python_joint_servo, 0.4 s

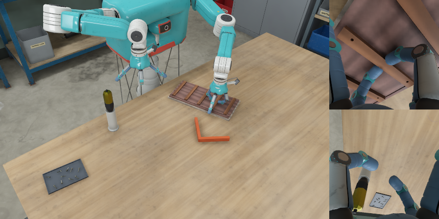R joints 119 87 -105 118 -66 81 -99, 396 -331 220, 0 1 -100, 83 -55 0, 26, tips 0 -20 111, 96 0 109, 0 20 112, -96 0 108. L joints 86 9 -75 48 -97 83 75, 545 -6 14, 1 0 -100, 95 33 1, 10, tips 0 12 111, 88 0 116, 0 -12 110, -88 0 115. Torso joints 349. Base. Camera 1155 -854 903, -56 48 -68, 65 76 0
right.servo_j([2.083, 1.518, -1.828, 2.052, -1.155, 1.420, -1.720])
right.gripper.move(0.026)
right.move_thumb(0.000, -0.020, 0.111)
right.move_index(0.096, 0.000, 0.109)
right.move_middle(0.000, 0.020, 0.112)
right.move_ring(-0.096, 0.000, 0.108)
left.servo_j([1.498, 0.160, -1.301, 0.841, -1.700, 1.443, 1.301])
left.gripper.move(0.010)
left.move_thumb(0.000, 0.012, 0.111)
left.move_index(0.088, 0.000, 0.116)
left.move_middle(0.000, -0.012, 0.110)
left.move_ring(-0.088, 0.000, 0.115)
torso.move(0.349)
base.move(0.000, 0.000, 0.000)

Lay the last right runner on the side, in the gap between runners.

right.servo_j([2.083, 1.518, -1.828, 2.051, -1.155, 1.420, -1.720])
right.gripper.move(0.027)
right.move_ring(-0.096, 0.000, 0.109)
left.servo_j([1.497, 0.158, -1.302, 0.837, -1.701, 1.442, 1.299])
left.gripper.move(0.012)
left.move_thumb(0.000, 0.013, 0.111)
left.move_middle(0.000, -0.014, 0.110)
